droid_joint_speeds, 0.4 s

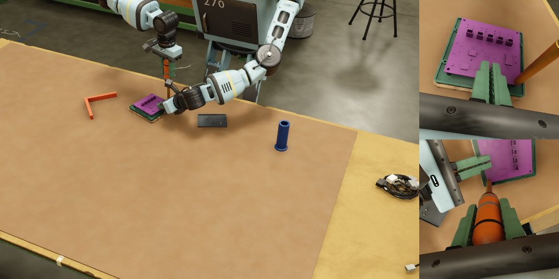R joints 105 28 -91 105 -96 88 94, 452 -92 172, 0 -1 -100, -30 -96 1, 31. L joints 76 6 -76 53 -64 59 -86, 494 -105 43, -25 -80 -54, -95 30 0, 3. Torso joints 453. Base. Camera 1856 671 1161, -71 -30 -64, -40 92 2

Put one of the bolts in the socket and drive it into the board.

[0.00, 0.00, 0.00, -0.01, 0.00, 0.00, -0.01, 1.00, 0.00, 0.00, 0.00, 0.00, 0.00, 0.00, 0.00, 0.94, 0.000, 0.000, 0.000, 0.000]
